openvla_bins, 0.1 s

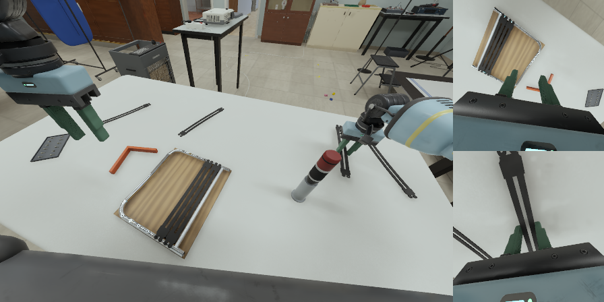R 477 -1 610, 0 64 77, -93 -28 24, 27. L -281 -36 308, 0 71 70, -100 -6 6, 44. Base. Head 5 50. Camera 503, 0 -65 -76

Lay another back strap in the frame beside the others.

128 116 114 123 129 134 49 142 124 129 109 116 112 102 128 128 128 128 128
